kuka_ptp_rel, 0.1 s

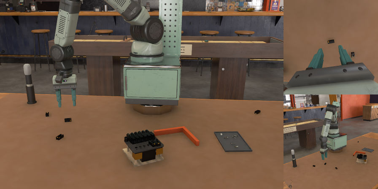R joints 44 46 -19 124 51 18 55, 192 -362 83, 0 0 -100, 31 -95 0, 50. Camera 1282 79 502, -94 -10 -32, -10 99 0

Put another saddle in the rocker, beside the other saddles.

PTP_REL {A1 0.45, A2 0.75, A3 0.25, A4 -0.61, A5 0.32, A6 0.21, A7 0.00}
